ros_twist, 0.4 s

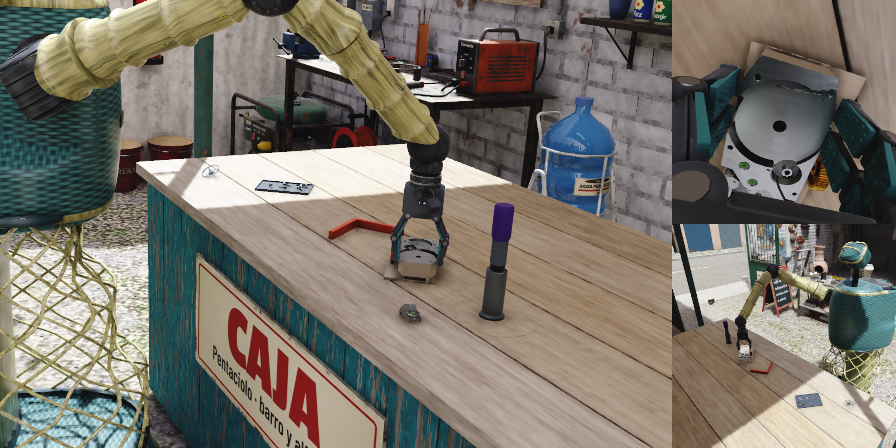R 814 -313 49, 0 0 -100, -96 29 0, 77. Base. Camera 343 -1969 643, 17 94 -30, 99 -16 6

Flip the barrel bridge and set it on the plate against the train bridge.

twist: {linear: {x: 0.000, y: 0.000, z: -0.001}, angular: {x: 0.01, y: 0.00, z: 0.00}}
gripper: {position: 0.091}
cmd_vel: {linear: {x: 0.000, y: 0.000}, angular: {z: 0.000}}
